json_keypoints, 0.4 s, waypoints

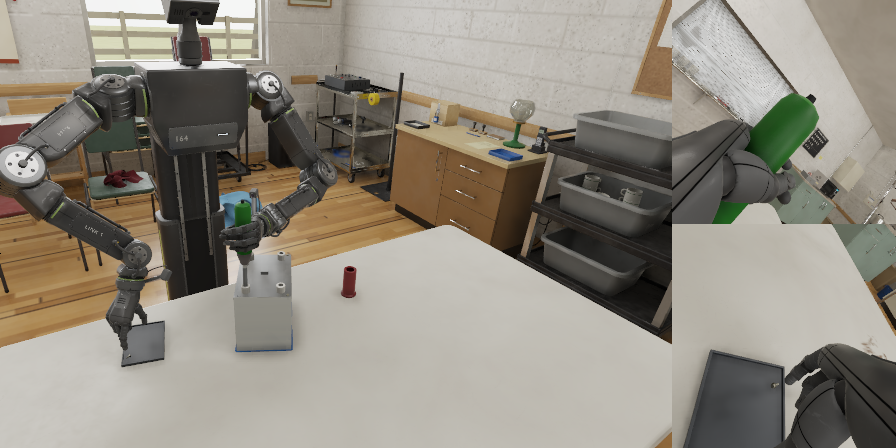R 376 -289 46, -12 12 -98, 70 -70 -17, 48, tips 13 -2 103, 12 80 105, 5 36 62, -8 34 55, -18 33 50. L 499 -88 337, 11 -99 10, -96 -13 -24, 0, tips 13 -46 102, 17 -64 105, 3 -37 104, -10 -50 102, -23 -50 90. Base. Camera 1340 -369 791, -74 51 -44, 54 84 5
{"right": {"points": [390.7, -303.7, 163.9, 352.5, -265.4, 51.5, 399.7, -312.5, 39.8], "thumb": [12.8, -2.0, 103.5], "index": [12.4, 80.3, 104.5], "middle": [5.5, 36.4, 62.3], "ring": [-8.4, 34.3, 55.1], "little": [-17.8, 33.1, 50.3]}, "left": {"points": [485.6, 31.2, 325.5, 489.0, -88.8, 334.8, 508.2, -86.2, 339.6], "thumb": [13.5, -45.6, 101.9], "index": [17.5, -63.9, 104.7], "middle": [3.3, -36.6, 103.6], "ring": [-10.3, -49.7, 102.4], "little": [-23.2, -49.6, 90.5]}, "base": [0.0, 0.0, 0.000]}

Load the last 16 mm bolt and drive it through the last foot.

{"right": {"points": [391.0, -303.7, 163.7, 352.8, -265.4, 51.4, 400.0, -312.5, 39.6], "thumb": [12.8, -2.1, 103.5], "middle": [5.5, 36.4, 62.4], "ring": [-8.4, 34.3, 54.4], "little": [-17.7, 33.2, 50.3]}, "left": {"points": [485.4, 31.3, 323.1, 488.7, -88.7, 332.7, 507.9, -86.1, 337.5], "thumb": [13.9, -70.5, 87.8], "index": [17.4, -57.3, 104.6], "middle": [4.7, -27.5, 99.0], "ring": [-10.3, -49.6, 102.4], "little": [-22.9, -49.0, 91.2]}, "base": [0.0, -0.1, 0.000]}
